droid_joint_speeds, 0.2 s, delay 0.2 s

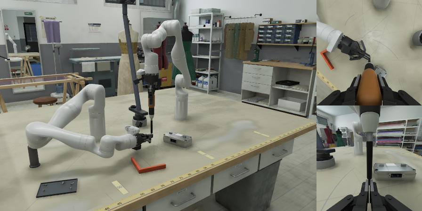R joints -61 107 -69 111 26 50 98, 332 -142 60, -29 94 -16, 95 30 0, 2. L joints 63 31 7 72 -4 77 -106, 327 -121 266, 0 0 -100, -77 64 0, 36. Camera 1424 -866 599, -78 56 -27, 58 81 0

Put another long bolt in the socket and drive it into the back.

[0.00, 0.00, 0.00, 0.00, 0.00, 0.00, 0.00, 1.00, 0.09, -0.01, 0.16, 0.01, -0.08, 0.00, -0.62, 0.77]
